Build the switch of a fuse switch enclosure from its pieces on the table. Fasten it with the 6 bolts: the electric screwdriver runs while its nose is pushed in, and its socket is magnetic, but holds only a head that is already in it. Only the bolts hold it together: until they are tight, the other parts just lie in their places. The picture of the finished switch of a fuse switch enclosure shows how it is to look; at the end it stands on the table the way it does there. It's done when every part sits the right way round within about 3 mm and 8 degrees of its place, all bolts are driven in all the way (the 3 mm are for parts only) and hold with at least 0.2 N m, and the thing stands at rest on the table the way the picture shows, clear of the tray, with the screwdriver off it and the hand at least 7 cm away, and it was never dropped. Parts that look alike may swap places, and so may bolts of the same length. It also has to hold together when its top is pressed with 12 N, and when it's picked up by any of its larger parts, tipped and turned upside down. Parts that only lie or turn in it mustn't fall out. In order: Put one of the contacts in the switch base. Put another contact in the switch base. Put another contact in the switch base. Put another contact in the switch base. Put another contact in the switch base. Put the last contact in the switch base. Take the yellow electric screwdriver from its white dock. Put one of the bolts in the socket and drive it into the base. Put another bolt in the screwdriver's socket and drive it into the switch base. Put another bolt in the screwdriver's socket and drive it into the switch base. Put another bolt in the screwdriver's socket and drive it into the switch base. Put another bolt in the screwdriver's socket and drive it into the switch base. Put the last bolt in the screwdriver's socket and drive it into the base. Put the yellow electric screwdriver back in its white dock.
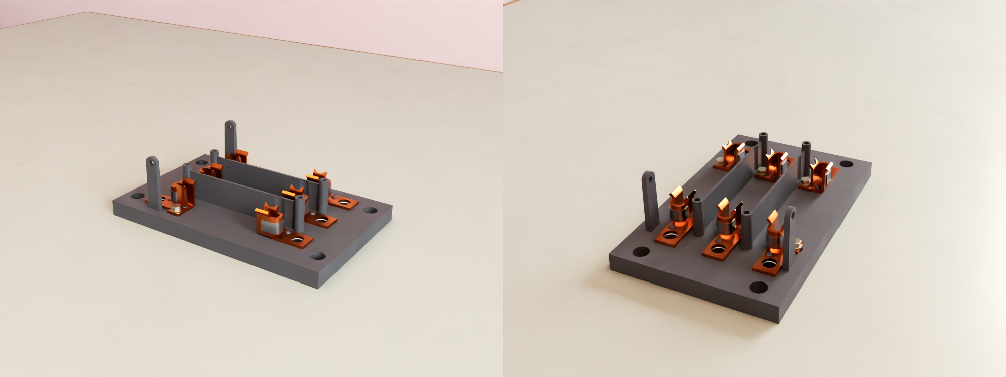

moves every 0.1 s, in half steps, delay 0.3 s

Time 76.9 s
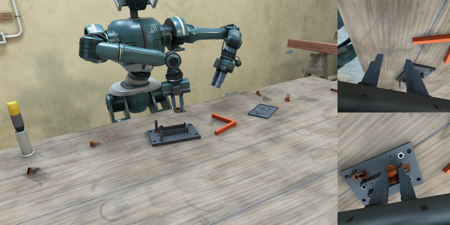C523 R503611505505600502599495512018e425538495 L551600554460590481532494405038e583552637

L590512560506506485503
L589516562505506482500
L585518562505504482496
L587514561507504483500
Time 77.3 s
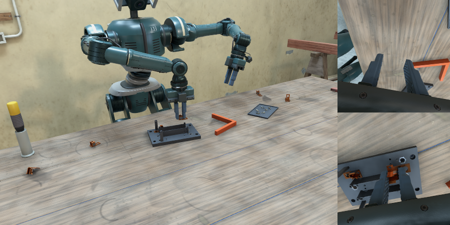C523 R504618505499600499597501524018e432542497 L569602567470594486528495404038e580544648

L592512561507504483500
L593514564506504485500
L592516566506506485500e490490517
L590514565507506483500
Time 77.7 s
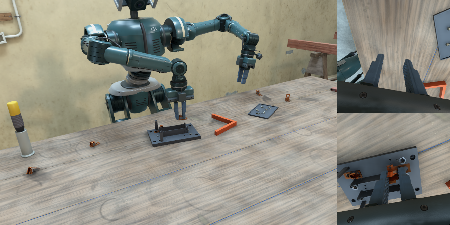C523 R504618505499600499597501524018e432542497 L588605580481598491524496403036e576538655

L587516558507504483500
L573532550506504485500
L556544536505504487500
L529548518
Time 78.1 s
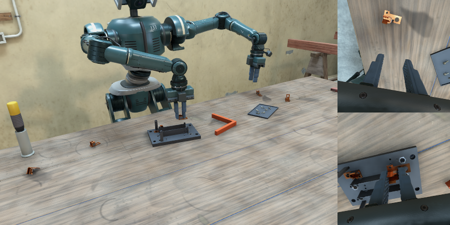C523 R504618505499600499597501524018e432541497 L607608594492600496520498402036e574535658

L509542505503502495500
L500524500
hold
hold
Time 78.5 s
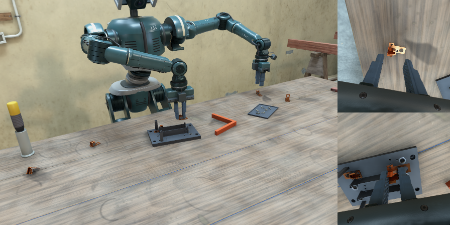C523 R504618505499600499597501524018e432541497 L617617600499600499517499401036e575536657

hold
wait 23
R500512500
R501530498502500501500
R500540500
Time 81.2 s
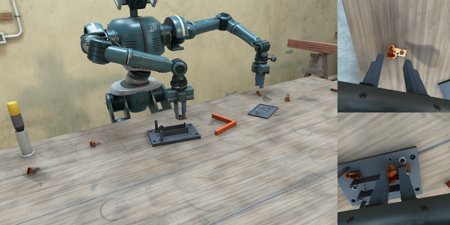C523 R504618505499600499597501524018e432541497 L617619600500600500517500401036e575537656

R499538502
R499522502
R501510503
hold
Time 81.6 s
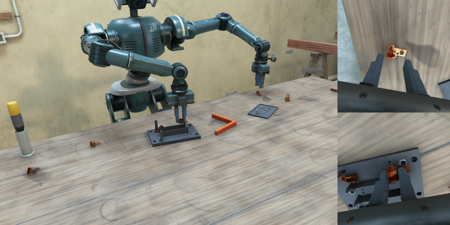C523 R504624505499600500597501524018e433546497 L617619600500600500517500401036e575537656

R500500500
hold
hold
hold
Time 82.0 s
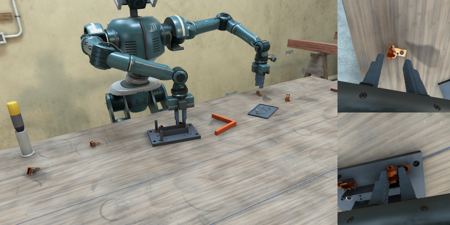C523 R504626505499600500597501524018e433546497 L617619600500600500517500401036e575537656

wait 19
R498502499
R498506499
R498510499
R499508497
R501506498 L500502500
hold
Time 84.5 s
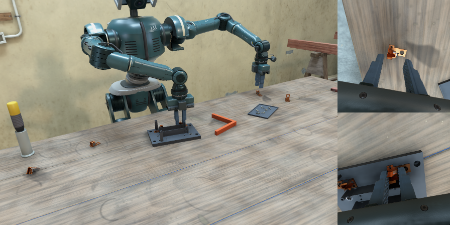C523 R504627505499600500597501524018e433547497 L617619600500600500517500401036e575537656

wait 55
R499504497500500500515 L500510500500498500494
R499502497500500500508 L498526503
L496534502501500498500
L497532501501500498500
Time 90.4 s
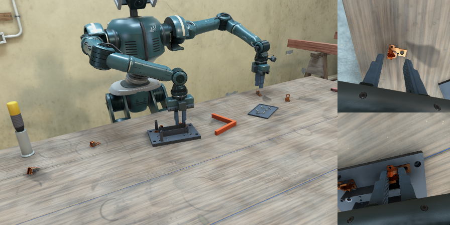C523 R504627505499600500597501524018e433547497 L617620600500600500517500401036e575537656

R501490503 L499528502
R501474503 L498524503
R500454500 L498518503
R500440500
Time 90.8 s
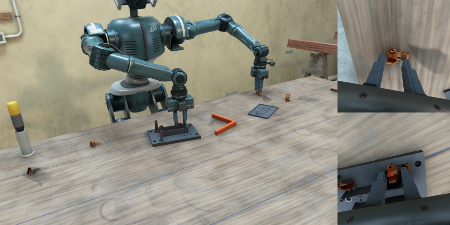C523 R504627505499600500597501524026e433547497 L616626600501600500518500402030e576538655

R498442499 L500502500500500500481
R498452499
R499470497
R500488500
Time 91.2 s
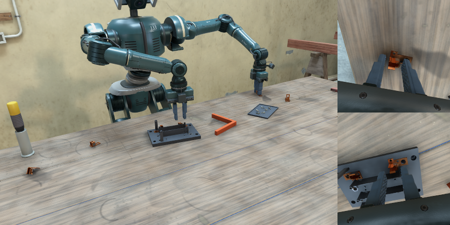C523 R504617505499600500597501524026e431542496 L616629601501600500518500402030e577539654

hold
R500500500
hold
hold
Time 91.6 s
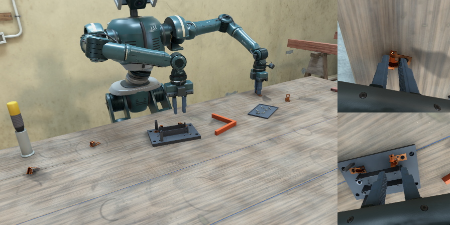C523 R504612505499600500597501524026e430539496 L616629601501600500518500402018e577539654

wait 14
R492500498500506500500 L498486499
R482500495500516500505 L497464501
R466500490500528500500 L497434501
R451498489500538500500 L497412498500504500500
R441498487500546500500 L482414483500510500500e486488520
R436498482500550500500 L461432464502518501500
